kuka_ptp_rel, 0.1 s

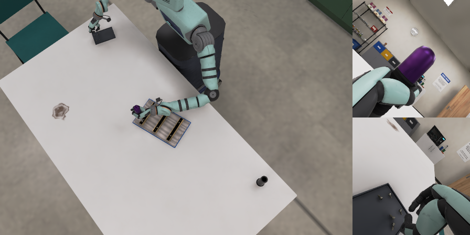R joints 38 106 -58 118 45 -32 84, 466 -450 34, 6 -1 -100, 99 -11 7, 1, tips 15 29 90, 15 49 92, 6 37 62. L joints 36 56 -26 94 56 12 87, 646 239 195, 41 -90 15, -90 -43 -11, 0, tips 30 -52 87, 16 -29 66, 5 -26 63. Torso joints 165. Base. Camera 832 984 1909, -19 -29 -94, -76 64 -5

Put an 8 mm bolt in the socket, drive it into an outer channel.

R: GRIP(1.0)
L: PTP_REL {A1 0.17, A2 0.04, A3 -0.18, A4 -0.17, A5 -0.05, A6 0.12, A7 0.08}
